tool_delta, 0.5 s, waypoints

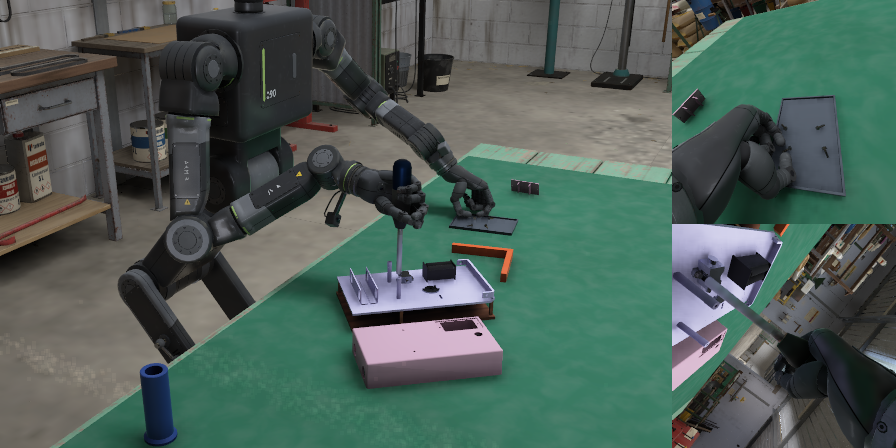R 129 531 1364, 27 10 -96, 95 15 28, 0, tips 17 48 122, 23 58 124, 5 51 124, -10 37 75, -23 36 72. L 327 719 1842, 4 93 -36, -99 0 -11, 3, tips 18 -34 106, 18 -60 108, 6 -43 74, -10 -40 66, -22 -39 59. Base. Camera 719, 0 37 93, 100 1 0

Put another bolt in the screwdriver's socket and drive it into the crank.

R500500500500501500501t500505498i500498500m500497499r500504491l501503487 L499500503500500500499t499500500i500500500m500499500r500500500l500500500 B500500500
